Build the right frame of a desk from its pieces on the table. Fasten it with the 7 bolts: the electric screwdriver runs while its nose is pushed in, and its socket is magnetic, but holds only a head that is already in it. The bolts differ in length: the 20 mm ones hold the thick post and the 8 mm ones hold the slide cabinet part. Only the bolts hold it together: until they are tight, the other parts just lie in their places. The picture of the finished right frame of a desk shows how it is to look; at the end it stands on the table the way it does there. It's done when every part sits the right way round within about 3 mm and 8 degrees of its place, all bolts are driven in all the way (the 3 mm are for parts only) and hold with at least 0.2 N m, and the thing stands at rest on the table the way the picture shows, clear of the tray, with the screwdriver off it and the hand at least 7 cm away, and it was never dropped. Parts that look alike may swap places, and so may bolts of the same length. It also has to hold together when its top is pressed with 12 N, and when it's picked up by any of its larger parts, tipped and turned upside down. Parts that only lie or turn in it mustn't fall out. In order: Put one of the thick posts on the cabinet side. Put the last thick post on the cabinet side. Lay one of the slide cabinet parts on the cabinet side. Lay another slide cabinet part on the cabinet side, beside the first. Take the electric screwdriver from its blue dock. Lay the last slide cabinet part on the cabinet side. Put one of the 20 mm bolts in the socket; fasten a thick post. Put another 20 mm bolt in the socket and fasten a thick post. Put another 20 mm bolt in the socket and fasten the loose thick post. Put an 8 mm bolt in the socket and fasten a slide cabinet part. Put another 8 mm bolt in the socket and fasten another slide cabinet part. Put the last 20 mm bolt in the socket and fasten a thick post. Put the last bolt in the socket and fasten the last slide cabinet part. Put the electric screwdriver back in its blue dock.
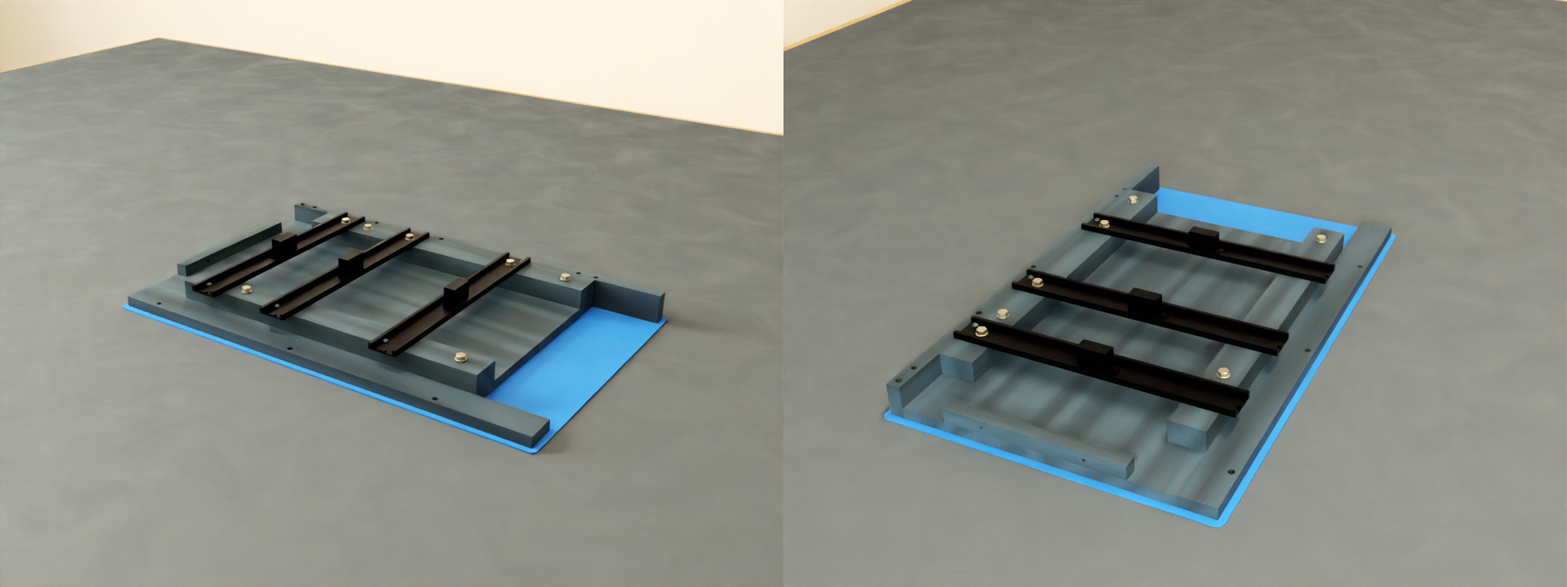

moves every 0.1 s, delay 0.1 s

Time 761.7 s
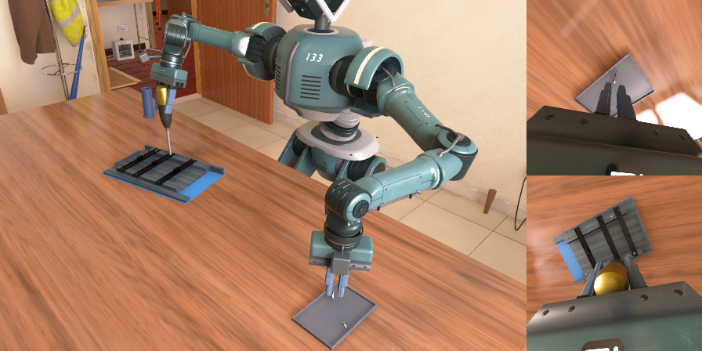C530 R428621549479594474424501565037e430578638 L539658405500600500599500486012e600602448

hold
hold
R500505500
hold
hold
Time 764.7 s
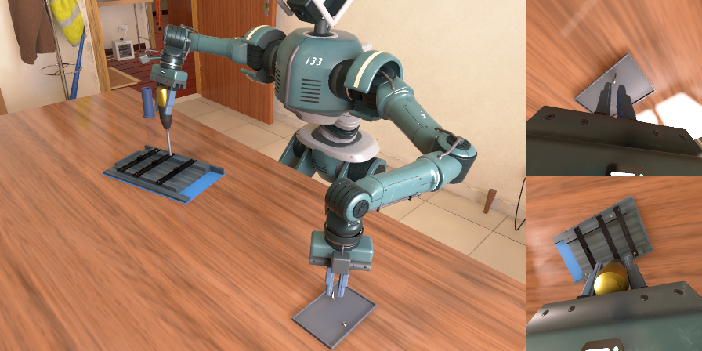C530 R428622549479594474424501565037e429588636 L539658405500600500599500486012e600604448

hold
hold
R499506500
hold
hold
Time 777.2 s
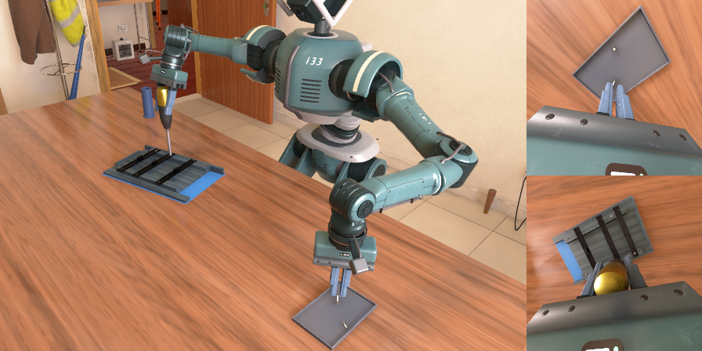C530 R428622549479594474424501565037e429588636 L542659405499600500401499514007e602608449

hold
hold
hold
hold
hold
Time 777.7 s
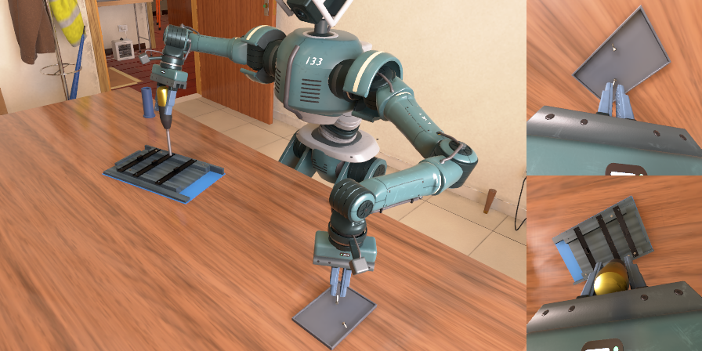C530 R428622549479594474424501565037e429588636 L542659405499600500401499514007e602608449

hold
hold
hold
hold
hold
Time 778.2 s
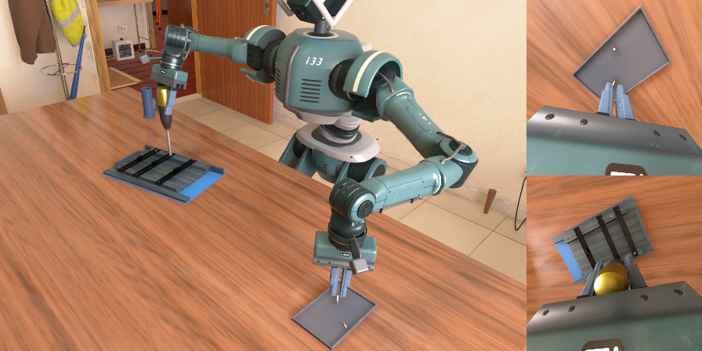C530 R428622549479594474424501565037e429588636 L542659405499600500401499514007e602608449

hold
hold
hold
L500503500500501499500
L500506501500502499500
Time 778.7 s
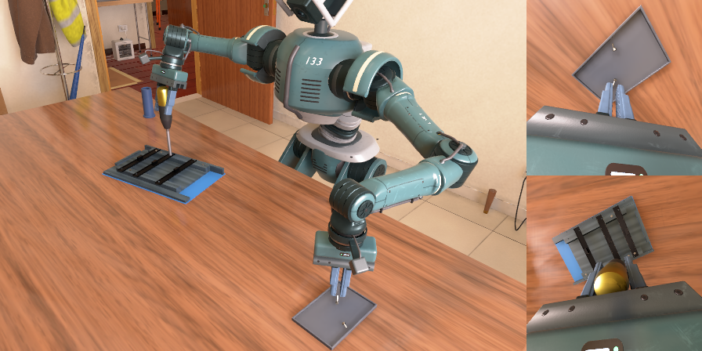C530 R428622549479594474424501565037e429588636 L542659405500600500401500515007e602608449

L500509501501503500500
L500510501501503500500
L500509501
L500507501
L500505500
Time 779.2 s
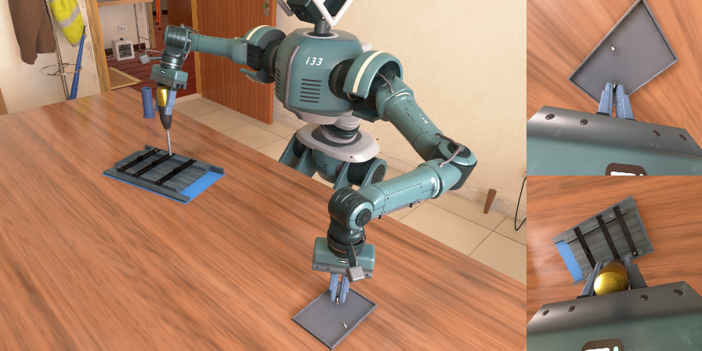C530 R428622549479594474424501565037e429588636 L542664405500600501402500519007e602609450

L499503500
hold
hold
L499502500500501500492
hold
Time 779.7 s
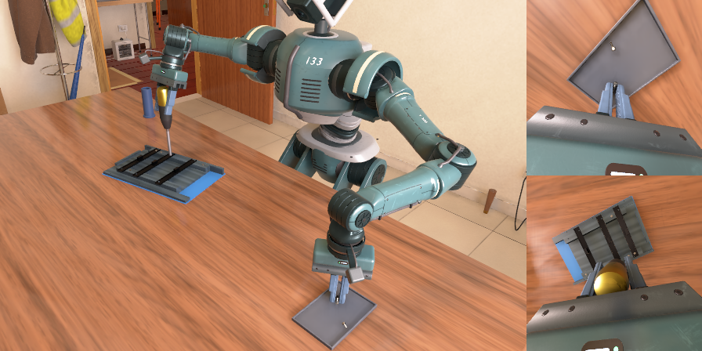C530 R428622549479594474424501565037e429588636 L542664405500600500402500519003e602609450

hold
hold
hold
hold
hold
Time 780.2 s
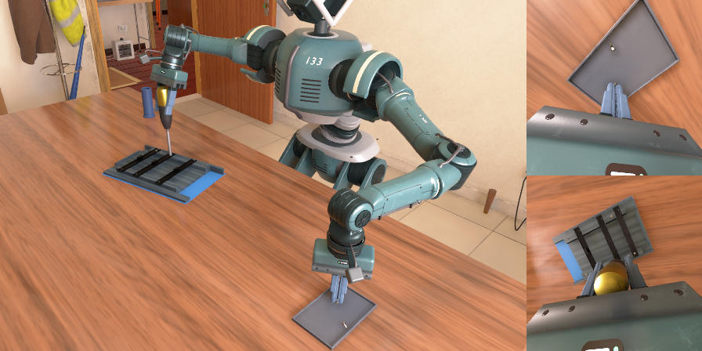C530 R428622549479594474424501565037e429588636 L542664405500600500402500519002e602609450

hold
hold
hold
hold
hold
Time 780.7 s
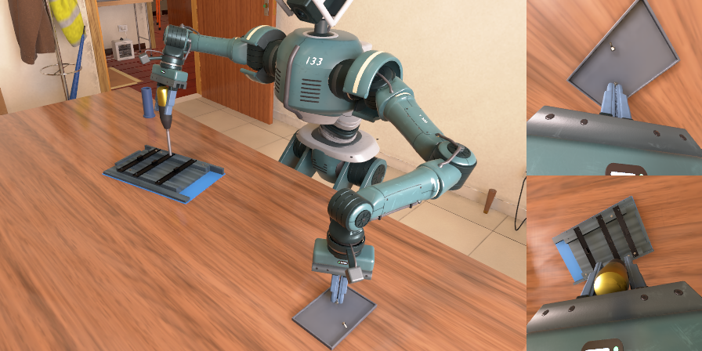C530 R428622549479594474424501565037e429588636 L542664405500600500402500519002e602609450

hold
hold
hold
hold
hold
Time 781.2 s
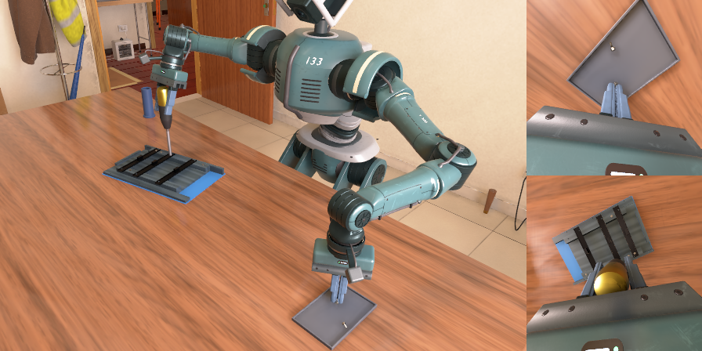C530 R428622549479594474424501565037e429588636 L542664405500600500402500519002e602609450

hold
R499504500 L500501500
R499502500 L500499500
R499499500 L500492500
R499495500 L499480501
